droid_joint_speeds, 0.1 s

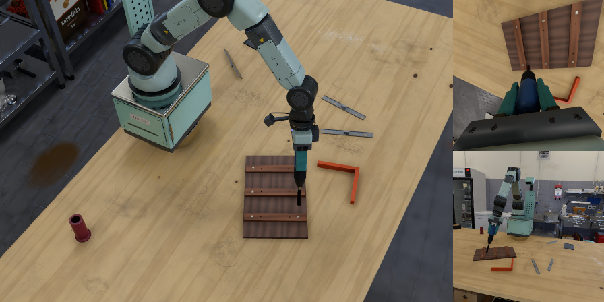R joints -6 39 -7 103 -16 33 -16, 516 -68 196, 12 -22 -97, -49 84 -25, 36. Camera 917 -1001 1465, -37 53 -77, 86 51 -6

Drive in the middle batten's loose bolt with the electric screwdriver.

[0.49, 0.03, 0.50, -0.22, 0.50, 0.45, -0.51, 0.72]
